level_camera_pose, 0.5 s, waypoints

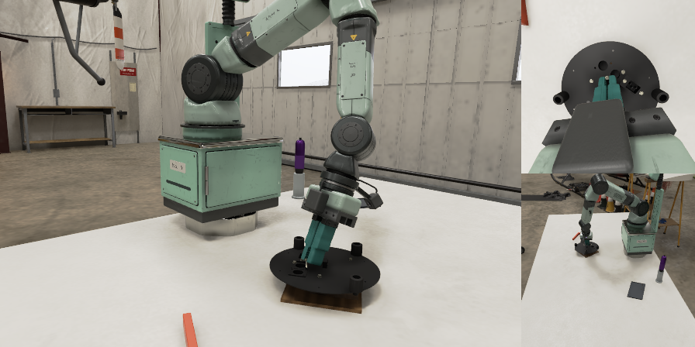R 99 271 638, -32 93 -19, -51 0 86, 6. Camera 1091, 0 19 98, 100 -2 0
R525568409468593481449500586006

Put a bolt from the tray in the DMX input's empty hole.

R525569409468593481449500586000
